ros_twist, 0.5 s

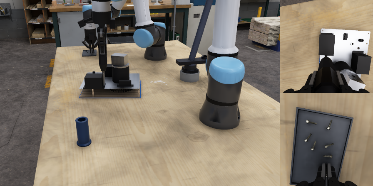R 463 -597 28, -1 0 -100, -100 -8 1, 1. L 455 99 225, 3 -2 -100, -18 -98 1, 34. Camera 562 1199 510, -22 -88 -41, -97 24 0

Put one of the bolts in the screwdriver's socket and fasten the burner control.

right_twist: {linear: {x: 0.000, y: 0.000, z: 0.000}, angular: {x: 0.00, y: 0.00, z: 0.00}}
right_gripper: {position: 0.000}
left_twist: {linear: {x: 0.001, y: 0.000, z: -0.003}, angular: {x: 0.00, y: 0.00, z: 0.00}}
left_gripper: {position: 0.024}
